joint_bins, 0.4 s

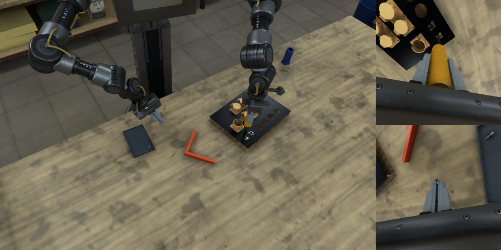R joints 81 34 -117 109 -28 -19 -30, 496 -108 73, 23 47 -85, 10 -88 -46, 2. L joints 100 9 -127 54 -66 28 23, 666 214 188, 0 0 -100, 91 -42 0, 30. Torso joints 765. Base. Camera 1242 -256 1047, -56 21 -80, 31 95 3

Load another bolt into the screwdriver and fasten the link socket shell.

113 128 128 127 175 120 62 1 128 128 128 128 128 128 128 0 127 128 128 128
